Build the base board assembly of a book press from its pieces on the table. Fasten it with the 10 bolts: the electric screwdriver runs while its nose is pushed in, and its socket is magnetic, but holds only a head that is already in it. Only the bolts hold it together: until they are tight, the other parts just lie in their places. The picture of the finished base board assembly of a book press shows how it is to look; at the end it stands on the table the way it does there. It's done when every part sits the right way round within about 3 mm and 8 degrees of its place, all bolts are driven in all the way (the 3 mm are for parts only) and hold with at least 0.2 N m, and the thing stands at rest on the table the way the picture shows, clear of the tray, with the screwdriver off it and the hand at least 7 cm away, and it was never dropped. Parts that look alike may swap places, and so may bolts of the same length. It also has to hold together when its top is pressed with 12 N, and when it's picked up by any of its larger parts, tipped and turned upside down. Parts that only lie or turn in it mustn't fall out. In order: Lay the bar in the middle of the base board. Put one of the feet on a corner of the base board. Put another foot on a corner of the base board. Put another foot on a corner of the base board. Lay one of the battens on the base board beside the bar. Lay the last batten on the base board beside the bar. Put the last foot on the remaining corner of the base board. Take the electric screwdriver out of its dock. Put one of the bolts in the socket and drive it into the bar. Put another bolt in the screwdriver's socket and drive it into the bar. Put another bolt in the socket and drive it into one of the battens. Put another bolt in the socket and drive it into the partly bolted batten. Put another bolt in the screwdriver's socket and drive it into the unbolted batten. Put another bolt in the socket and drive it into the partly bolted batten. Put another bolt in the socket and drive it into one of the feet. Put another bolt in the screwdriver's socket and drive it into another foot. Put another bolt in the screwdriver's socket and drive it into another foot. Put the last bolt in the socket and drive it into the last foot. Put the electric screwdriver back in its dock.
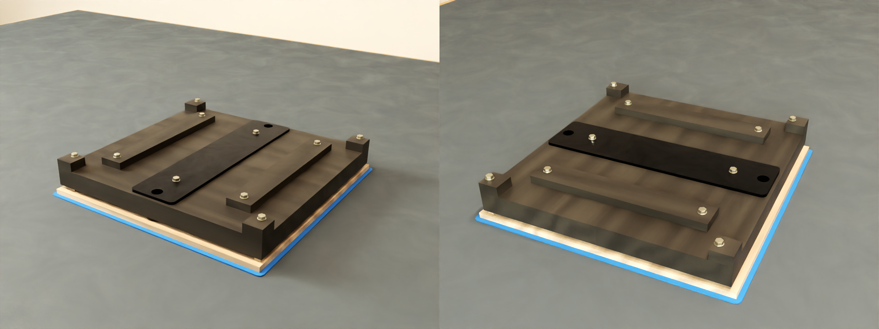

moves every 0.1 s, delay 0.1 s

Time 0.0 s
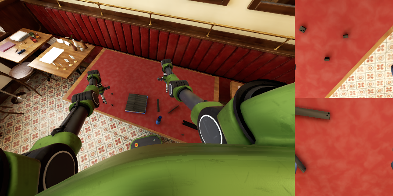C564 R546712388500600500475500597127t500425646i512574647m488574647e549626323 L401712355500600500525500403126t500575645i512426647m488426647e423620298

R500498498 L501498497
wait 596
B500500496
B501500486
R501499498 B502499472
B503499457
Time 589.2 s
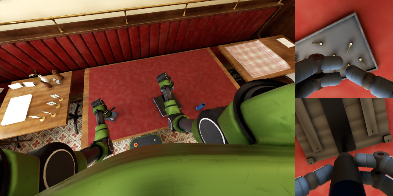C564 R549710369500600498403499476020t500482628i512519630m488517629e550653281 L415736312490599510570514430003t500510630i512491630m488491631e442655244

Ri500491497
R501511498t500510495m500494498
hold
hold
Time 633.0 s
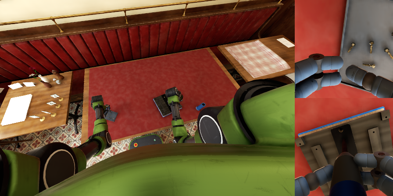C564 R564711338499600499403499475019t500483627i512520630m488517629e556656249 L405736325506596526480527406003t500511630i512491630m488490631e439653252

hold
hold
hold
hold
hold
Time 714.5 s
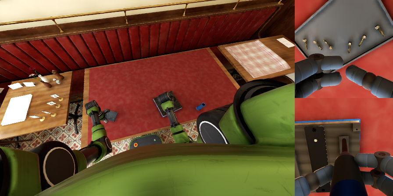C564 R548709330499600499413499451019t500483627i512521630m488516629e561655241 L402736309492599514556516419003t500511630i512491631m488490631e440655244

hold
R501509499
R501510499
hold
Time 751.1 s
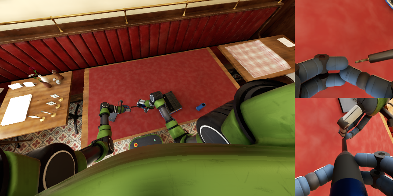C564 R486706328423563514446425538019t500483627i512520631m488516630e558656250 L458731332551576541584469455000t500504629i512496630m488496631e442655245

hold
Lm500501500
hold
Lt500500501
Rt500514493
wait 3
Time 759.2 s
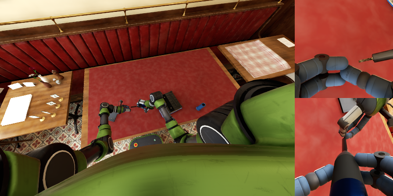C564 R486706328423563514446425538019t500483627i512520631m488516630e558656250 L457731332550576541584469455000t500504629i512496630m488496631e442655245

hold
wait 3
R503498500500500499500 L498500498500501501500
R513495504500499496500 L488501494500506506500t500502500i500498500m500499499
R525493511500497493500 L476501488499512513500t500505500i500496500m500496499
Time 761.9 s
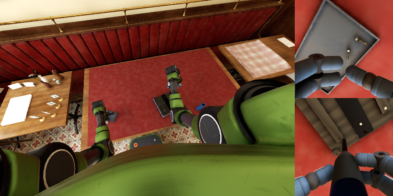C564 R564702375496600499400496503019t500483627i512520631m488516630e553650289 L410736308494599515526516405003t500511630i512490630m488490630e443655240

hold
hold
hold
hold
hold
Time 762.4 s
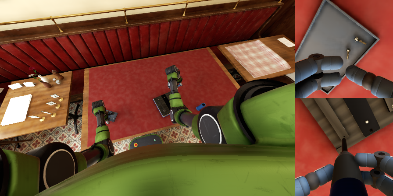C564 R565703376499600499400499501019t500483627i512520631m488516630e553650291 L410736308494599515526516405003t500511630i512490630m488490630e443655240

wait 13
R500499498i500486493m500491495
R499499497
R499500496
R499501496
R500502497
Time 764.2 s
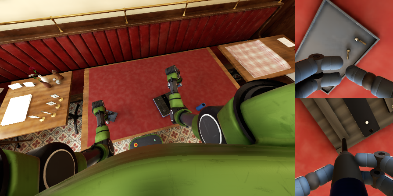C564 R565703376499600499400499501019t500483627i512520631m488516630e553650290 L410736308494599515526516405003t500511630i512490630m488490630e443655240

R500503498
R500503499
R500503499
R500503499
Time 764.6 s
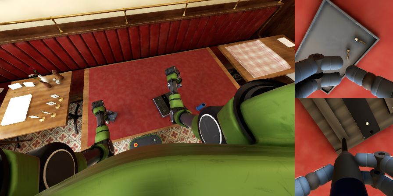C564 R565705375499600499400499501019t500483627i512520631m488516630e553650290 L410736308494599515526516405003t500511630i512490630m488490630e443655240

hold
R500500499
hold
hold
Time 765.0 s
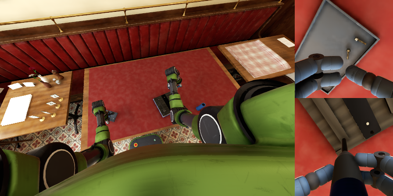C564 R565706375499600499400499501019t500483627i512520631m488516630e553650290 L410736308494599515526516405003t500511630i512490630m488490630e443655240

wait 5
R500501499
R500504499
R500507499
R500508499t500512493i500487494m500492495
R500508499t500510495i500489495m500494497
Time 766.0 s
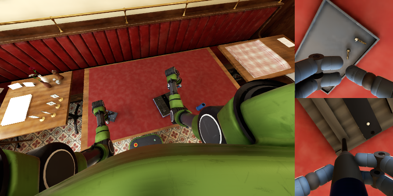C564 R565707375499600499400499501019t500483627i512521631m488516630e553650290 L410736308494599515526516405003t500511630i512490630m488490630e443656240

R500509499t500508496i500490496m500495497
R500510499i500491496
R500509499t500507497m500496498
R500509498i500492497
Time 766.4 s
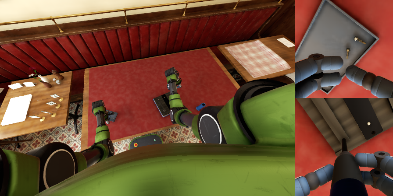C564 R565708376499600499400499501019t500483627i512521630m488517629e553650291 L410736308494599515526516405003t500511630i512490630m488490630e443656241

R500509498i500491497
R500510498
R500511498t500508497m500495498
Ri500490497
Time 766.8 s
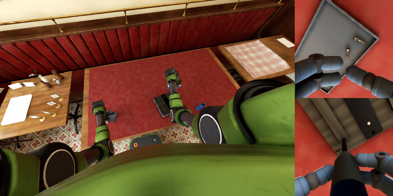C564 R565709377499600499400499501019t500482627i512521630m488517629e553650292 L410736308494599515526516405003t500511630i512490630m488490630e443656241

R501511497t500508496
R501511497
R501512497
Rt500509496i500490496
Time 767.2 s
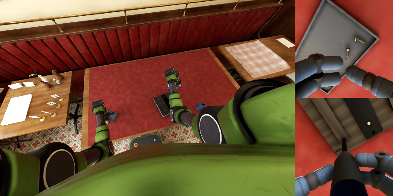C564 R565709377499600499400499501019t500482627i512521630m488516629e554649292 L410736309494599515526516405003t500511630i512490630m488490630e443656242

Ri500489496m500494498
Rt500510496
Rt500512494i500487495m500492497
Rt500517489i500483492m500488494
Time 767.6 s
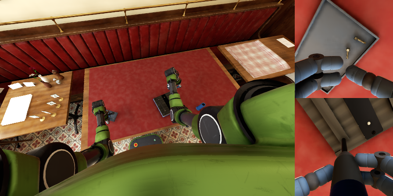C564 R565709377499600499400499501019t500483627i512521630m488516629e554650292 L410736309494599515526516405003t500511630i512490630m488490630e443656242

Rt500518489i500482492m500487494
hold
hold
hold
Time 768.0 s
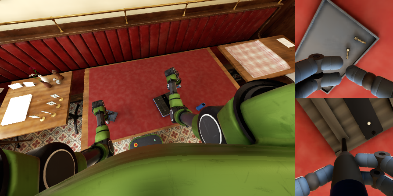C564 R565709377499600499400499501019t500483626i512521630m488516629e554650292 L410736309494599515526516405003t500511630i512490630m488490630e443656242

hold
hold
hold
Rm500488494
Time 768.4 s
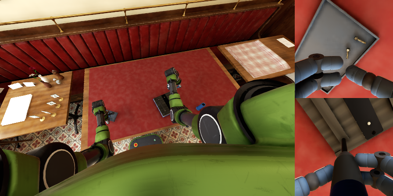C564 R565709377499600499400499501019t500483626i512521630m488516629e554650292 L410736308494599515526516405003t500511630i512490630m488490630e443656241

R501511497
hold
hold
R500511497
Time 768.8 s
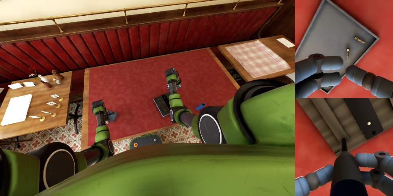C564 R565709377499600499400499501019t500483626i512521630m488516629e554650292 L410736309494599515526516405003t500511630i512490630m488490630e443656242

hold
R500512497
hold
hold
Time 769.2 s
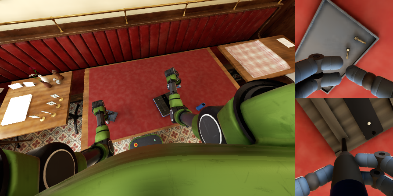C564 R565710377499600499400499501019t500483626i512521630m488516629e553650292 L410736309494599515526516405003t500511630i512490630m488490630e443656242

hold
hold
R501511497
hold
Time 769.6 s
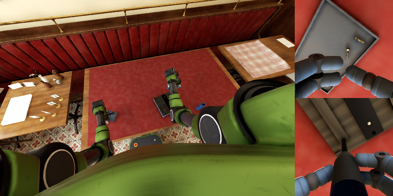C564 R565710377499600499400499501019t500483626i512521630m488516629e553650292 L410736309494599515526516405003t500511630i512490630m488490630e443656242

R501512497
hold
hold
hold
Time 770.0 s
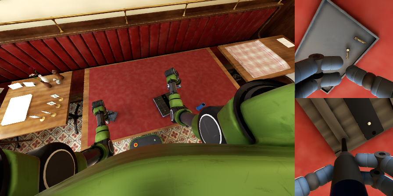C564 R565710377499600499400499501019t500483626i512521630m488516629e554650292 L410736309494599515526516405003t500511630i512490630m488490630e443656242

hold
hold
hold
hold
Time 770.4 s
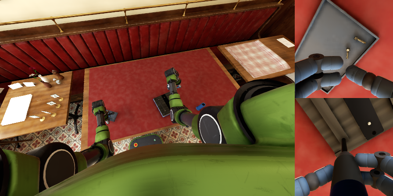C564 R565710377499600499400499501019t500483626i512521630m488516629e554650292 L410736309494599515526516405003t500511630i512490630m488490630e443656242

hold
R500512497
hold
hold
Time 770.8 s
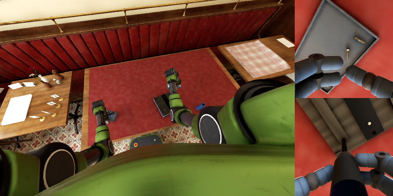C564 R565710377499600499400499501019t500483626i512521630m488516629e554650292 L410736309494599515526516405003t500511630i512490630m488490630e443656242

hold
hold
hold
hold
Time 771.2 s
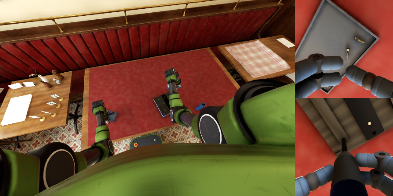C564 R565710377499600499400499501019t500483626i512521630m488516629e553650292 L410736309494599515526516405003t500511630i512490630m488490630e443656242

R501512498
hold
R501512497
hold
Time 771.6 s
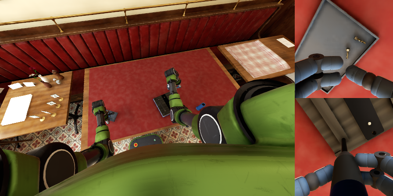C564 R565710377499600499400499501019t500483626i512521630m488516629e554649292 L410736309494599515526516405003t500511630i512490630m488490630e443656242

hold
Rt500517490
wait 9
L501503501498500499500
L503510502493499497500
L504516504489499495500
L504518504488500495500
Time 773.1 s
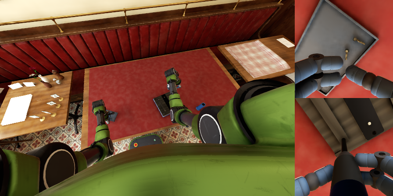C564 R565710377499600499400499501019t500483626i512521630m488516629e554650292 L410738309495599511527512405003t500511630i512490630m488490630e443655243

L504517503490500496500
L503514502
L503511501497500499500
L502509500
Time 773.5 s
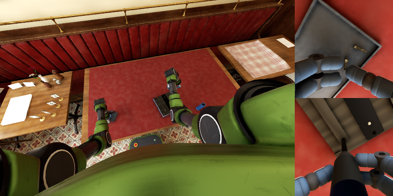C564 R565710377499600499400499501019t500483626i512521630m488516629e554650292 L411743309500600501527501404003t500511630i512490630m488490630e439653252

L501507500
L501505500
L501504500t500495500i500505500m500505500
hold
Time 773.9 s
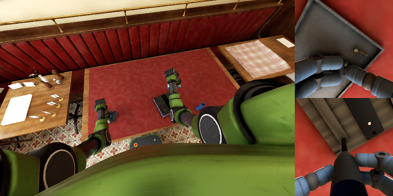C564 R565710377499600499400499501019t500483626i512521630m488516629e554650292 L411745309500600501527501404003t500510629i512490630m488490630e438652255

hold
Lt500500499i500500499m500500499
Lt500498498i500502498m500501498
hold
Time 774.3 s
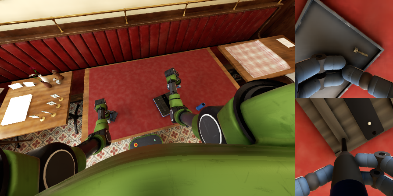C564 R565710377499600499400499501019t500483626i512521630m488516629e553650292 L411745309500600501527501404000t500507628i512493631m488493631e438652255

Li500503499m500502499
L502498501
L505497501t500498500i500503499m500503499
L508497502t500497499
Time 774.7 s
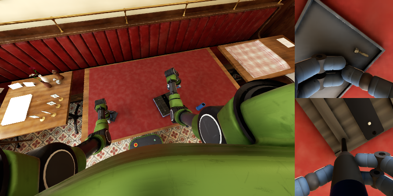C564 R565710377499600499400499501019t500483626i512521630m488516629e554650292 L411745309500600501527501404000t500506627i512493631m488493630e438652255

L509498502t500497499i500504498m500503498
L507499501t500496498m500503498
Li500504498m500503499
L503500500t500496498
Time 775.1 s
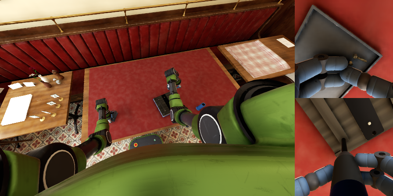C564 R565710377499600499400499501019t500483626i512521630m488516629e554650292 L414745310500600501527501404000t500504627i512496630m488495629e439653254

Lt500498499m500503499
Lt500501501i500499500m500500499
Lt500506502i500495501m500496501
Lt500508502i500494501m500495501
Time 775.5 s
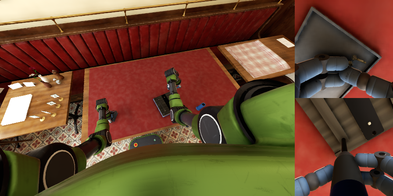C564 R565710377499600499400499501019t500483626i512521630m488516629e554649292 L414745310500600501527501404000t500504627i512496630m488495629e439653254

Lt500506502i500494501
Li500497501
L500497500
L500492500500499500500m500499500
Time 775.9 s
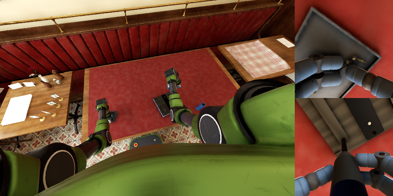C564 R565710377499600499400499501019t500483626i512521630m488516629e554649292 L414745310500600501527501404003t500511629i512490631m488491631e439653254

L499488499501495500500
L498486498504490501500
L497487497506485502500
L496488495507481502500
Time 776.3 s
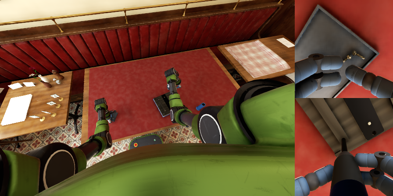C564 R565710377499600499400499501019t500483626i512521630m488516629e554649292 L413742310499600503533503406003t500511629i512490631m488490631e439653252

L495489495507480501500
L495489495506479501500
L495490496506480501500
L496491496506481501500
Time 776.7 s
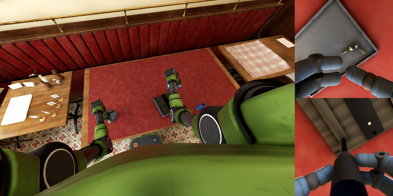C564 R565710377499600499400499501019t500483626i512521630m488516629e554649292 L412738308497599510552510415003t500511629i512490631m488490631e441655245

L496493497505485501500
L498495498503490501500
hold
hold
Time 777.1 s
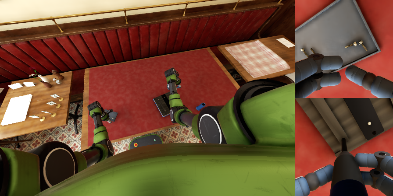C564 R565710377499600499400499501019t500483626i512521630m488516629e554649292 L410736307494599514564514425003t500511629i512490631m488490631e443656241

L501500500
hold
hold
hold
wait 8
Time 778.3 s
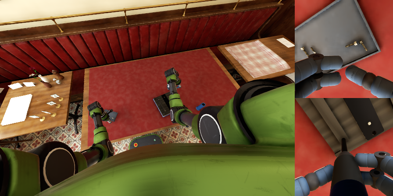C564 R565710377499600499400499501019t500483626i512521630m488516629e554650292 L410736307493599514565515425003t500511629i512490631m488490631e443656240

hold
hold
hold
hold
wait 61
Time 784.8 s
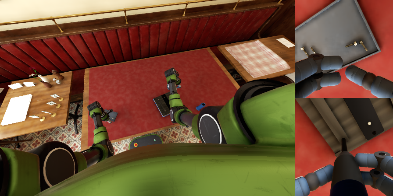C564 R565710377499600499400499501019t500483626i512521630m488516629e554650292 L410736307493599514565515425003t500511629i512490631m488490631e443656240

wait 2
L501500501500501500500
L502502502499507500500
L503504503498513499500
L504505504496519499500
L504506505495522499500
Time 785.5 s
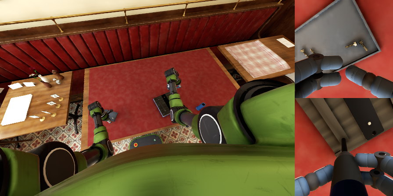C564 R565710377499600499400499501019t500483626i512521630m488516629e554650292 L410737308494599513561514422003t500511629i512490631m488490631e442656241

L504506506494524500500
L504507505494524500500
L504507505494524500500
L504507505494524499500
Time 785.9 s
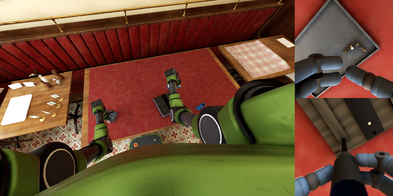C564 R565710377499600499400499501019t500483626i512521630m488516629e554650292 L411739309498600509541509409003t500511629i512490631m488490631e441655246

L504507505494523499500
L503508504494521499500
L503510503496516500500
L502511502
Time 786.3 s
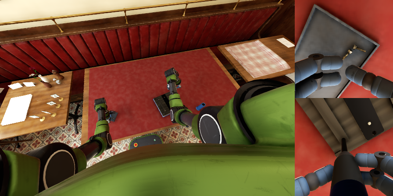C564 R565710377499600499400499501019t500483626i512521630m488516629e554650292 L412741310501600503517503401003t500511629i512490631m488490631e439653252

L502510501499505500500
L501508501
L501506500
L501505500t500495500i500505500m500505500
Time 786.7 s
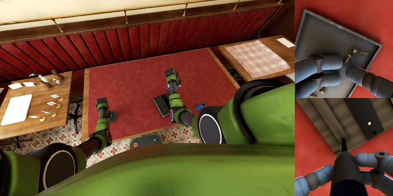C564 R565710377499600499400499501019t500483626i512521630m488516629e554649292 L412744311501600501508501400003t500511629i512490631m488490631e439652255

L501503500
Li500505499m500505500
Lt500499500m500502499
Lt500493495i500507496m500506496
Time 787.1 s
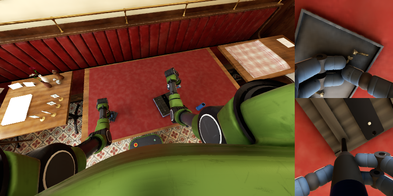C564 R565710377499600499400499501019t500483626i512521630m488516629e553650292 L412745311501600501508501400000t500506628i512494631m488494631e438652256

Lt500488491i500511493m500510493
Lt500486490i500512493m500511493
L501497500t500489492
L501494500m500508495
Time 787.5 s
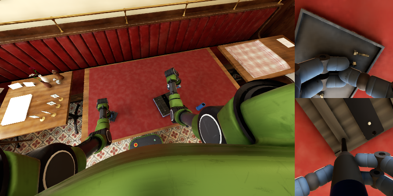C564 R565710377499600499400499501019t500483626i512521630m488516629e554650292 L412746311501600501508501400000t500503627i512497629m488498628e439652256

L501490500501500501500t500490493i500509495m500507496
L501487500503500502500
L501483499506500503500t500491494i500508496
L501481499507500503500m500506497
